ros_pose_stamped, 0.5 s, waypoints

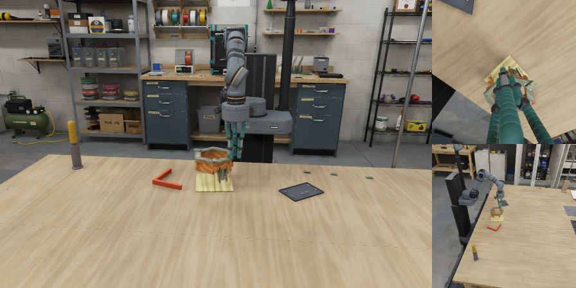R 511 -68 145, 1 1 -100, 99 12 1, 19. Base. Camera 1678 -31 595, -94 -9 -33, -10 100 0
pose: {position: {x: 0.5113, y: -0.0680, z: 0.1450}, orientation: {x: 0.663, y: 0.749, z: 0.006, w: 0.001}}
gripper: {position: 0.0195}
base: {forward: 0.0000, left: 0.0000, turn_left: 0.000}

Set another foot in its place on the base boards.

pose: {position: {x: 0.5116, y: -0.0690, z: 0.1410}, orientation: {x: 0.663, y: 0.748, z: 0.006, w: 0.001}}
gripper: {position: 0.0138}
base: {forward: 0.0000, left: 0.0002, turn_left: 0.000}
